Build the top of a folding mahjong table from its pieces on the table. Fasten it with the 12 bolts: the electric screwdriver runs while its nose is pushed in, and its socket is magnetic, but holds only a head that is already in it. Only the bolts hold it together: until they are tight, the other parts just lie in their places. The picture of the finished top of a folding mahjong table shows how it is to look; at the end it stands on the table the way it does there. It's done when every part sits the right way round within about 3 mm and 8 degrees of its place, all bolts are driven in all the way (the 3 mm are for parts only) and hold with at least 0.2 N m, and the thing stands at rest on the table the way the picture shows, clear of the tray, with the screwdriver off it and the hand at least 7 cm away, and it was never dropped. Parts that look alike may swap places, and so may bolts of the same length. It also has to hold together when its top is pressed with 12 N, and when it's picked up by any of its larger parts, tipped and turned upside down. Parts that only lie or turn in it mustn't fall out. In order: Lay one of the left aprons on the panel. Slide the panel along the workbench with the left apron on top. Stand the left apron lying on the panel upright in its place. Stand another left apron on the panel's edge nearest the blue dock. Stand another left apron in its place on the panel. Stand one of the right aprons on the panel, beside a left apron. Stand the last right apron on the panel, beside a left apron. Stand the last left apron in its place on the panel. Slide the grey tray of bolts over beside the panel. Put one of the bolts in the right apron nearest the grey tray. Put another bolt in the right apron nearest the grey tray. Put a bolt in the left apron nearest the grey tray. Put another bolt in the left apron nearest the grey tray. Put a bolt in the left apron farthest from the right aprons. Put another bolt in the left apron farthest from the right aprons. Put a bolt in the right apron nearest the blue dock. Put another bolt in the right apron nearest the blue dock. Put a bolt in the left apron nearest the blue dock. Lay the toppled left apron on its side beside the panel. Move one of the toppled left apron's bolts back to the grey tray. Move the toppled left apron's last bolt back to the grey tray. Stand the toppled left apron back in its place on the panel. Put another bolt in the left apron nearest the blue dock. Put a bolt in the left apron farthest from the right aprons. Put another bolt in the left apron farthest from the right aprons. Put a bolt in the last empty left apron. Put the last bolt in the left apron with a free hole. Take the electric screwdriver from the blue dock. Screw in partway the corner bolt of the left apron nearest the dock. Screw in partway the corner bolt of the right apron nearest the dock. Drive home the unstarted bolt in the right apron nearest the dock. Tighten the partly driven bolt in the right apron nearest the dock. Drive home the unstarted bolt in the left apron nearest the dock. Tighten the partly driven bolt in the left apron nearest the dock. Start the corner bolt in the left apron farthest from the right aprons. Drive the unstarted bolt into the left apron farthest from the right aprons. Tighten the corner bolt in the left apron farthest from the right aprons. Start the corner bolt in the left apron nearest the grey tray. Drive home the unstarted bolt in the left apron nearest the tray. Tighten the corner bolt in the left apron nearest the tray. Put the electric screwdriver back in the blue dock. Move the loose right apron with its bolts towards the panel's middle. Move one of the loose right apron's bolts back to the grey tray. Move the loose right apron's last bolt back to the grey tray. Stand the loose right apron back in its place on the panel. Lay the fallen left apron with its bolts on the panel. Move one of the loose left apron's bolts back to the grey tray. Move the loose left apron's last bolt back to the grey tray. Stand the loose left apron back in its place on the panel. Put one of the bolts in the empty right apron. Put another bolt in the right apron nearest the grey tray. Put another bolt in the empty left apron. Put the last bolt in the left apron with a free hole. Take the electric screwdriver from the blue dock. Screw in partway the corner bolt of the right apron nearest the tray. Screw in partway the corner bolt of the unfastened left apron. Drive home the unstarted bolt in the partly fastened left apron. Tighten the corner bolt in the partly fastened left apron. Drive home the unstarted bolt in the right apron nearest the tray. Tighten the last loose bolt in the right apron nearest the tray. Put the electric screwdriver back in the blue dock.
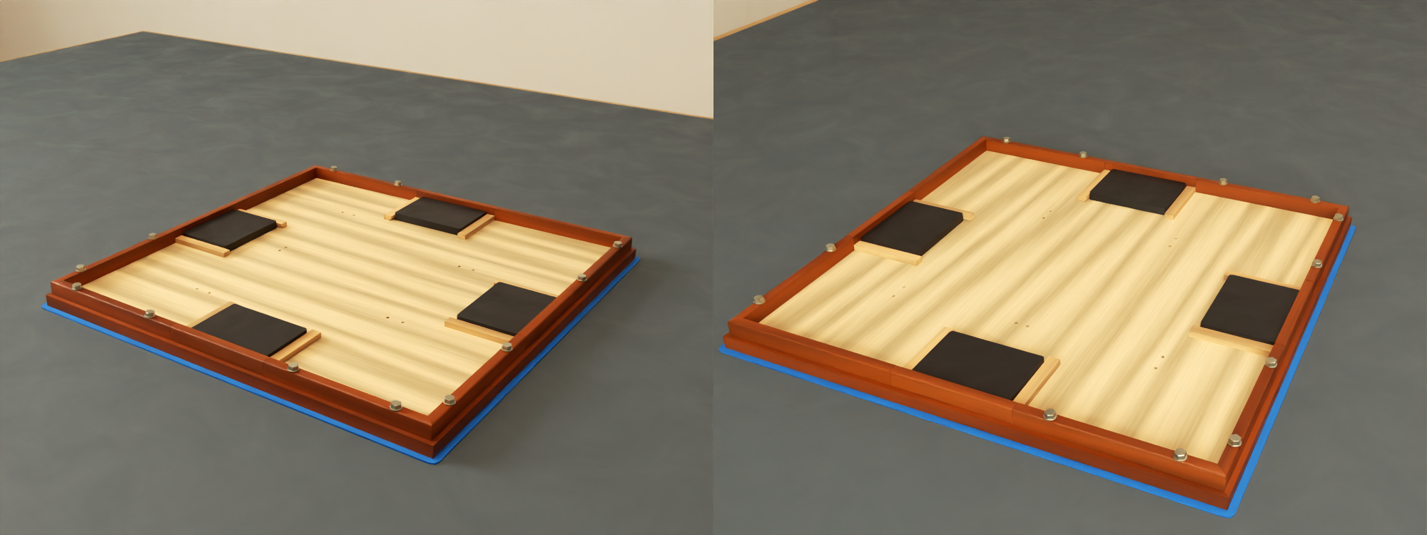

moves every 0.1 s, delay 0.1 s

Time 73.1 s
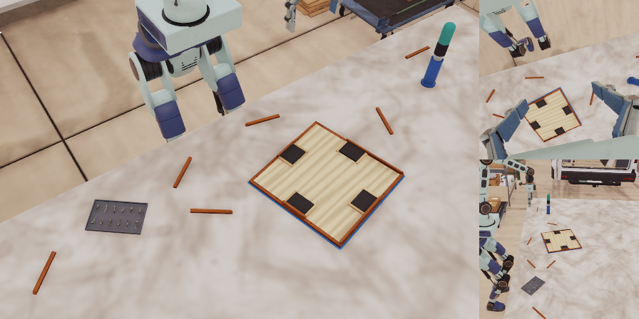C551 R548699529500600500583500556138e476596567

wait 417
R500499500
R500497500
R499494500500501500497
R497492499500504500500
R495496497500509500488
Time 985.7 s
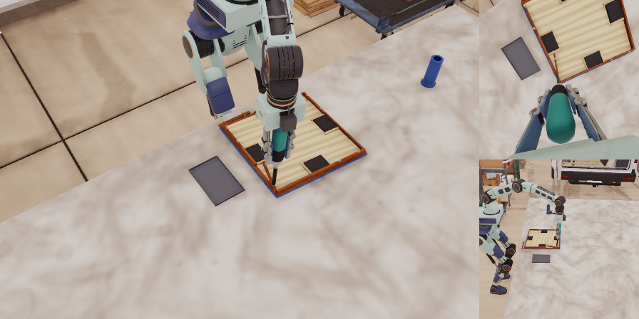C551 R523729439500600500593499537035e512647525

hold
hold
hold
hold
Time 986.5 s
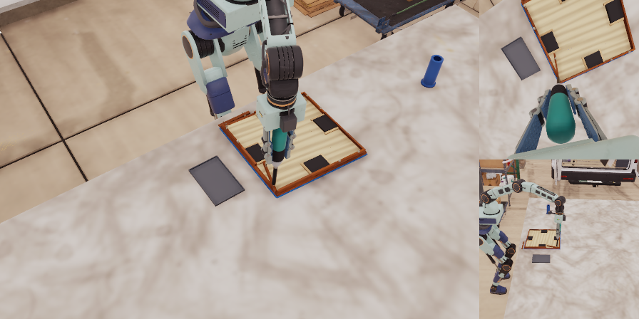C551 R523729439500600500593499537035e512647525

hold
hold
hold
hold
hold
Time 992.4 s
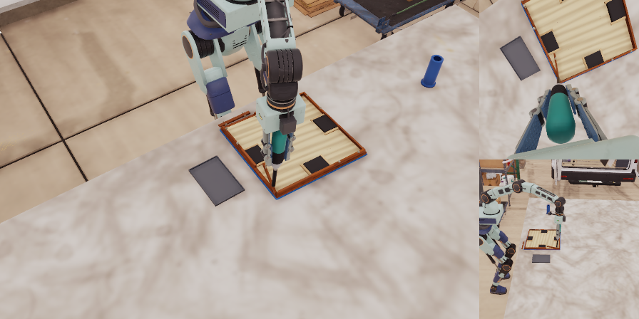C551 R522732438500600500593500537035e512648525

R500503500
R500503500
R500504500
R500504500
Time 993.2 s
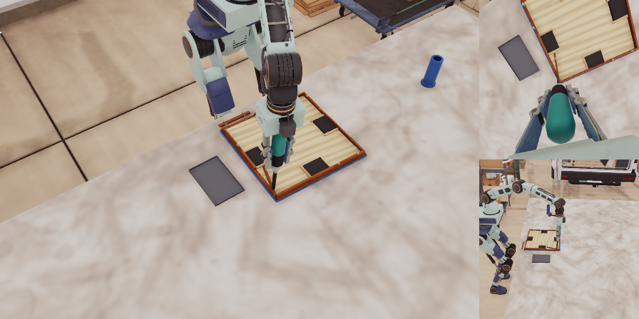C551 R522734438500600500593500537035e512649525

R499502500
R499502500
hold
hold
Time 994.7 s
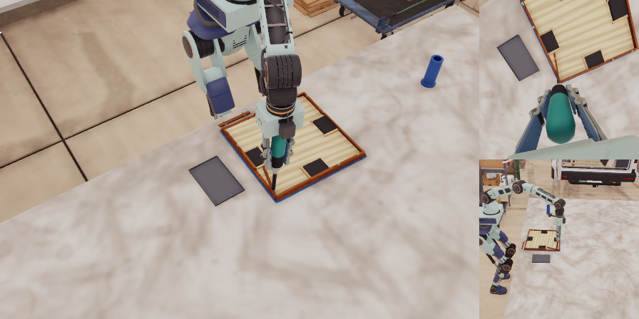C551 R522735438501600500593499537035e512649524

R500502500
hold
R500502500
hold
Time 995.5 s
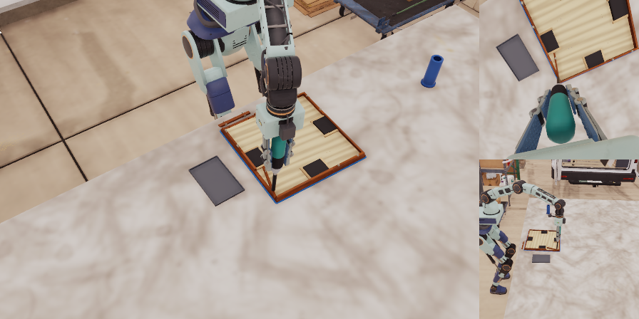C551 R522736438501600500593499537035e512650524

hold
hold
hold
hold
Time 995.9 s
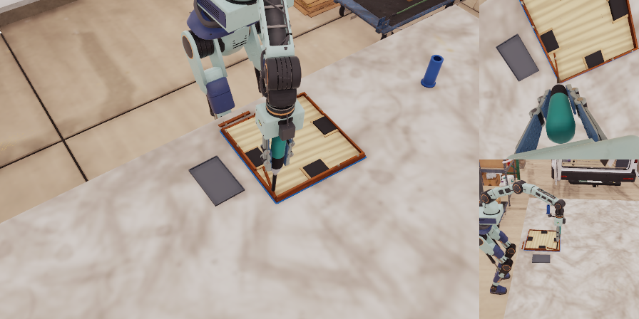C551 R522736438501600500593499537035e512650524

hold
hold
hold
R500500500
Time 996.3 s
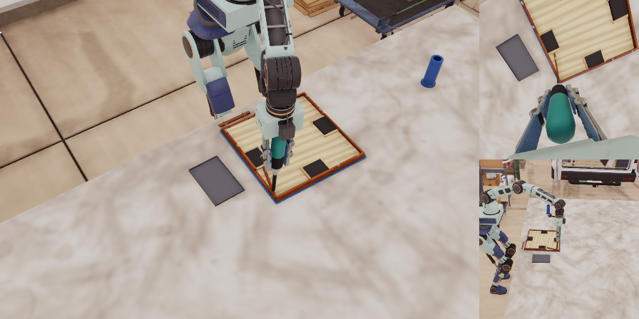C551 R522736438501600500593499537035e512650524

hold
hold
hold
hold
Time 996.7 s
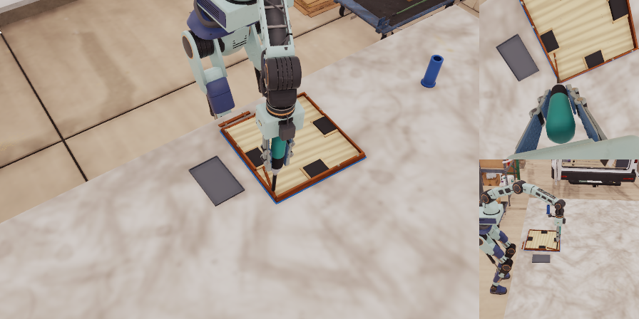C551 R522736438501600500593499537035e512650524

hold
hold
hold
hold
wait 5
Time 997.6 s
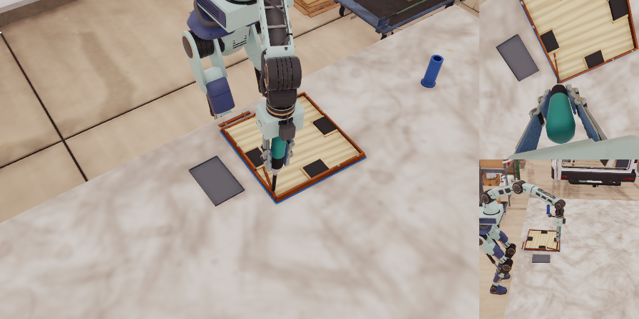C551 R522736438501600500593499537035e512650524

hold
hold
hold
hold
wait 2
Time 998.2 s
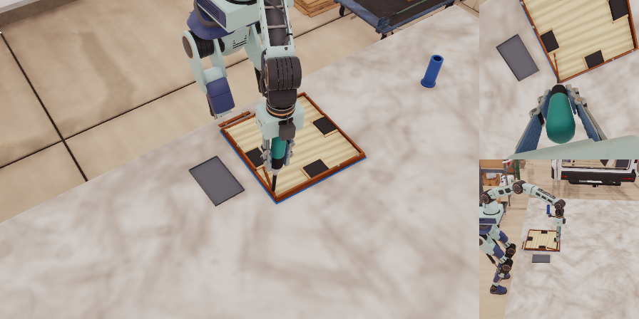C551 R522736438501600500593499537035e512650524

hold
hold
hold
hold
hold
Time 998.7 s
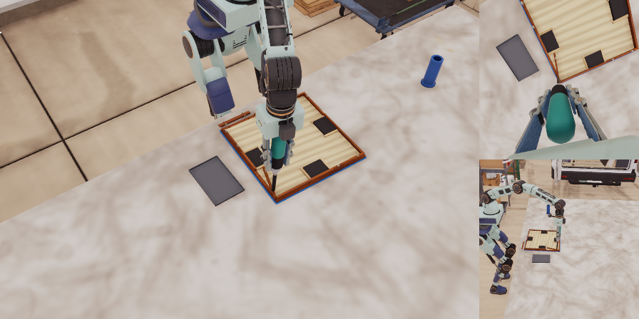C551 R522736438501600500593499537035e512650524

hold
hold
hold
hold
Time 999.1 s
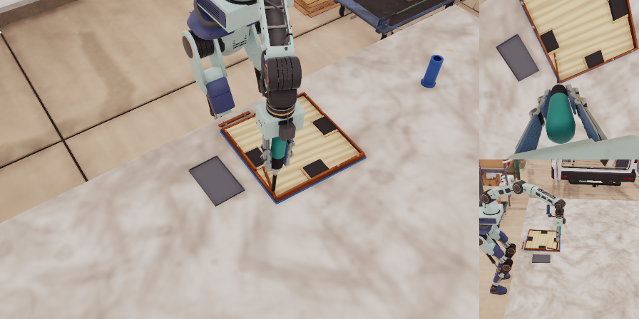C551 R522736438501600500593499537035e512650524

hold
hold
hold
hold
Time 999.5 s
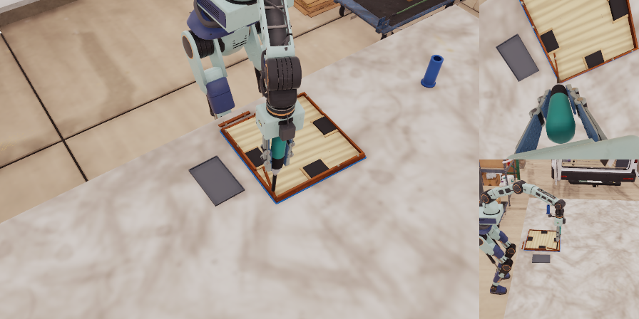C551 R522736438501600500593499537035e512650524

hold
hold
hold
hold
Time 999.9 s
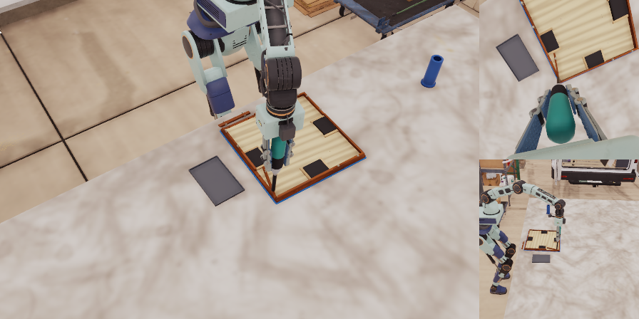C551 R522736438501600500593499537035e512650524

hold
hold
hold
hold
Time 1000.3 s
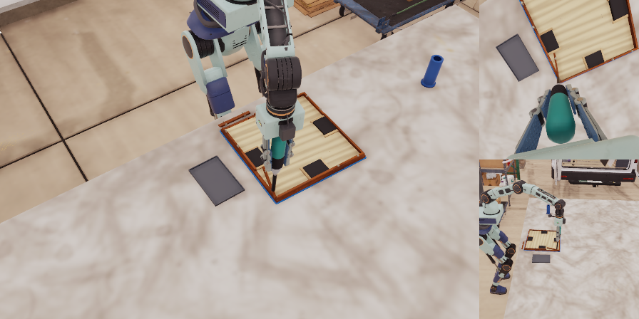C551 R522736438501600500593499537035e512650524

hold
hold
hold
hold
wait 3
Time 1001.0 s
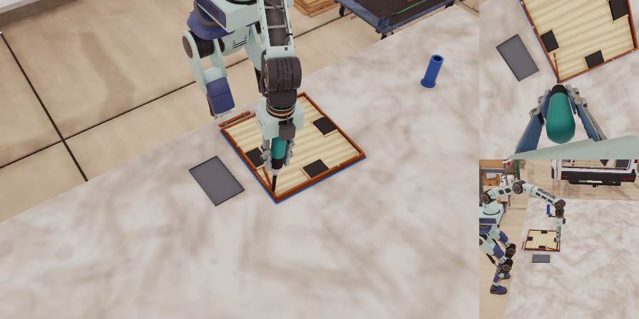C551 R522736438501600500593499537035e512650524

hold
hold
hold
hold
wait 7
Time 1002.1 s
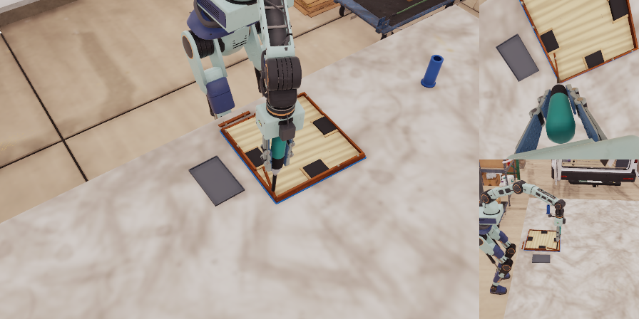C551 R522736438501600500593499537035e512650524

hold
hold
hold
hold
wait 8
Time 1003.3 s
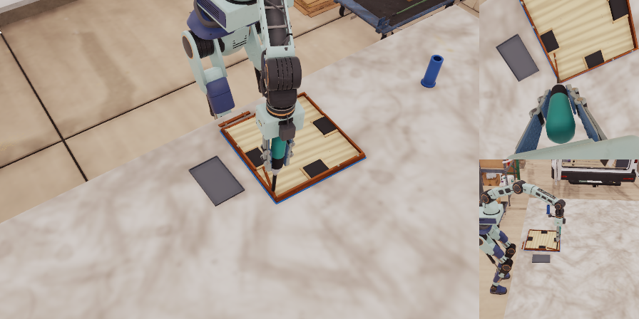C551 R522736438501600500593499537035e512650524

hold
hold
hold
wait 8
R500494500
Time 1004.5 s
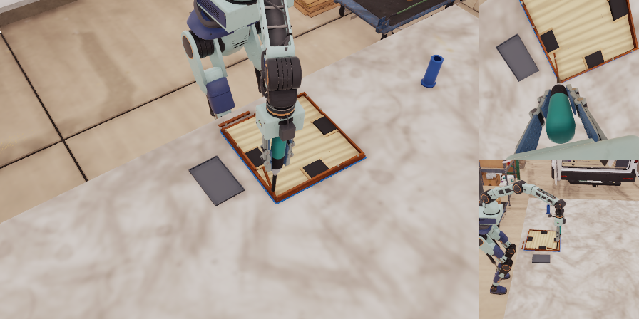C551 R522736438501600500593499537035e512650524

R500473500
R500455500
R500465502
hold
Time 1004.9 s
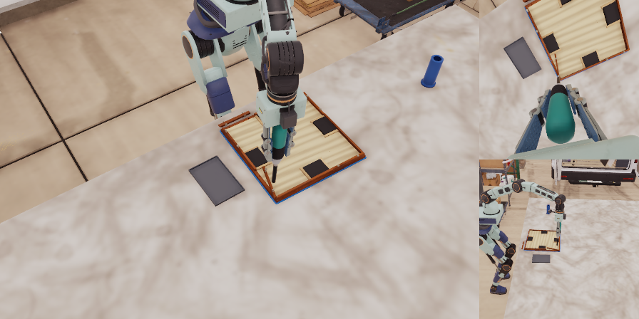C551 R522723438500600500593500537035e512646526

hold
hold
R500498500
hold
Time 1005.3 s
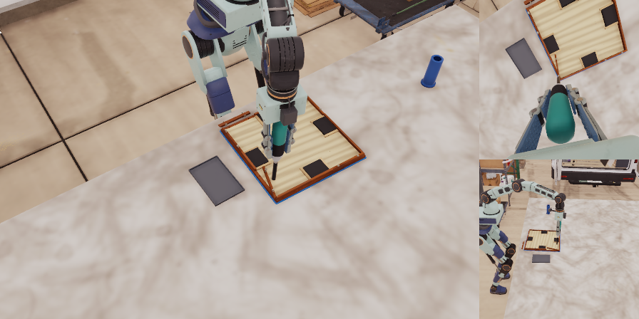C551 R522724438500600500593500537035e512647525

hold
hold
hold
hold
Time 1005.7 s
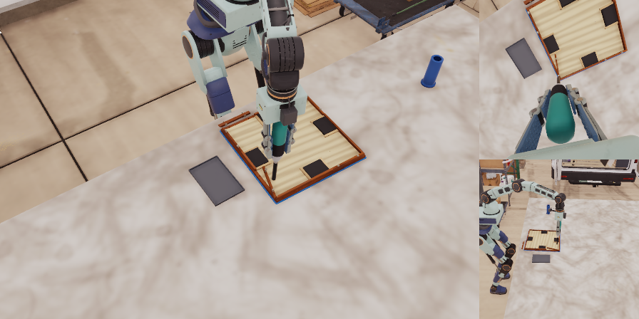C551 R522724438500600500593500537035e512647525

hold
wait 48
R500499501
R500501503
R500503507
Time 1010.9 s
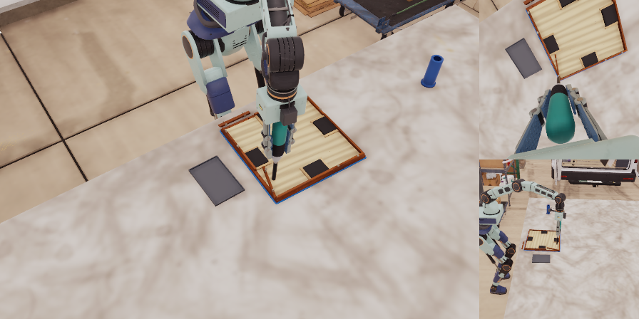C551 R522724438500600500593500537035e512647525

R500505512499500499500
R499507517498500499500
R498509519498500499500
R499510520
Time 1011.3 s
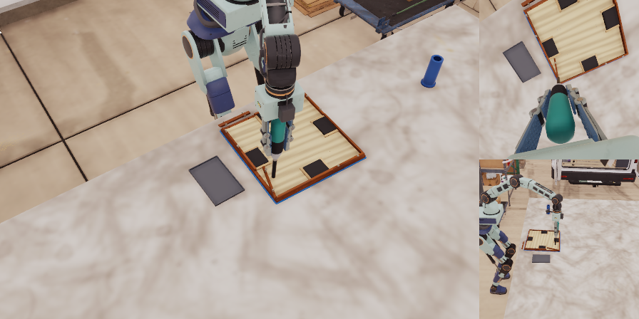C551 R522728445501600498593500537035e512636532

R499510519500500499500
R499509516
R499509512500500499500
R500509507
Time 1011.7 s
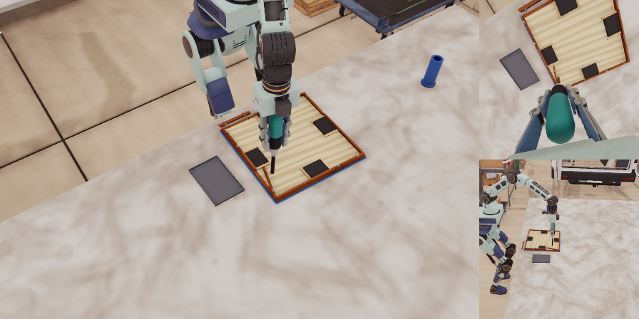C551 R521732451503600497593499537035e511631535

R500509503
R499508501
R499508500
R500506500
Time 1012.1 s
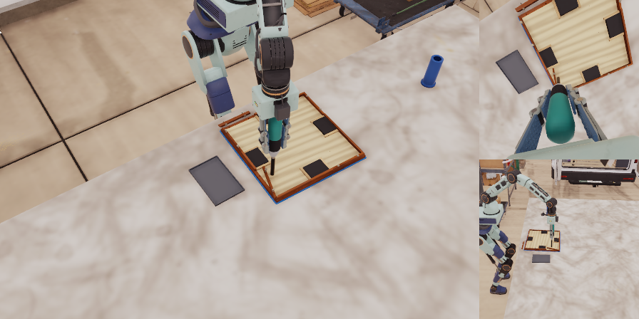C551 R521737452503600497593498537035e511632535

R500504500
R500501500499500500500
hold
hold
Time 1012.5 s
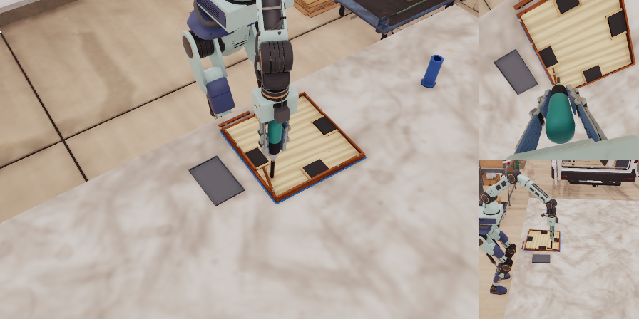C551 R521739452503600496593498537035e511632535

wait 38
R499499501
hold
R498498500
R497498500
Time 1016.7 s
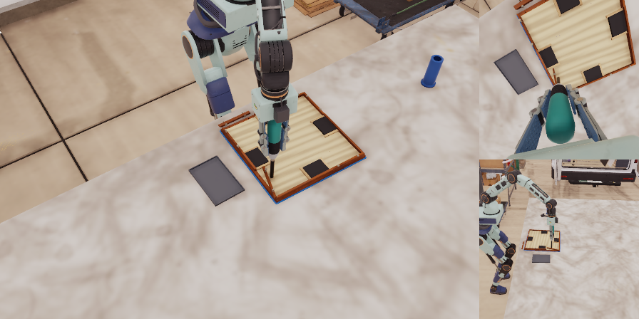C551 R521739453503600496593499537035e511632535

R497499500
R498499499
R498499499
R498499498
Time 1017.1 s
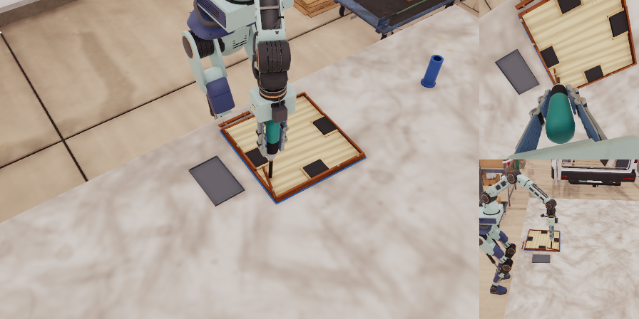C551 R520739452503600496593498537035e510632534

R498499498
R498498498
hold
R499499499
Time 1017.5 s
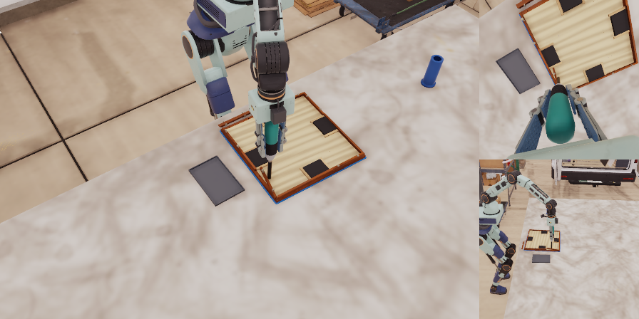C551 R519739451503600497593498537035e510632534

R499499498
R499499498
R499499498
hold
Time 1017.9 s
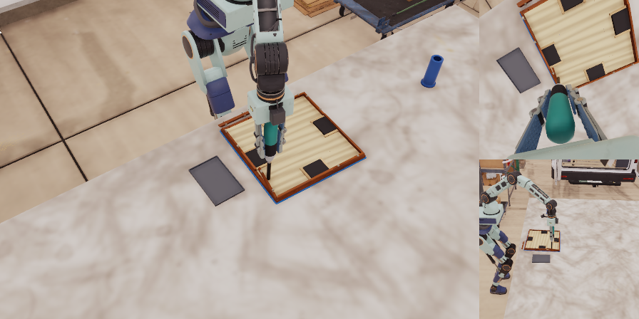C551 R519739451503600497593498537035e510633533

R500498498500500501500
hold
R500499499
R499499499
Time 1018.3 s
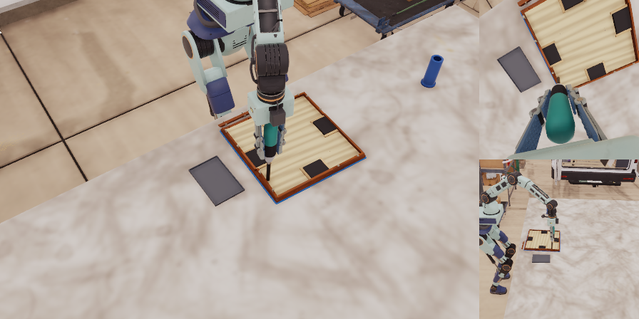C551 R519739450502600497593499537035e510634533

R499498499
R500498499
hold
hold
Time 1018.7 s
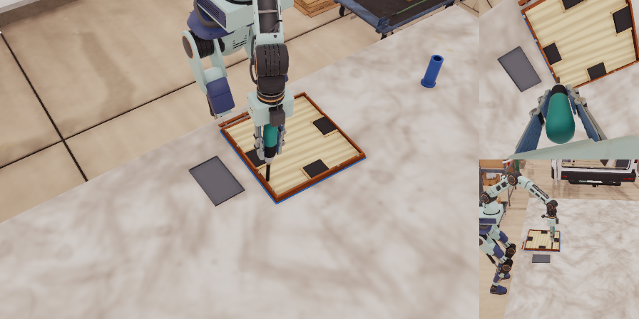C551 R518739449502600497593499537035e510634533

R500499500
hold
hold
hold
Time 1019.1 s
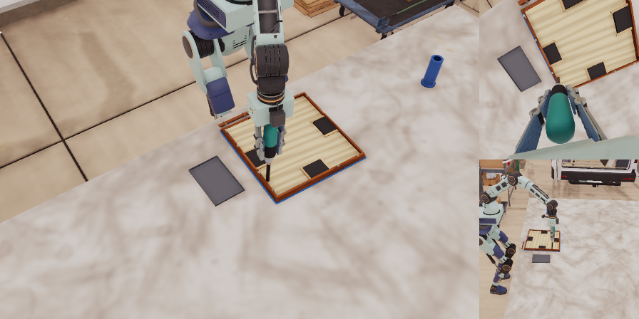C551 R518739449502600497593499537035e510634533

hold
hold
hold
hold
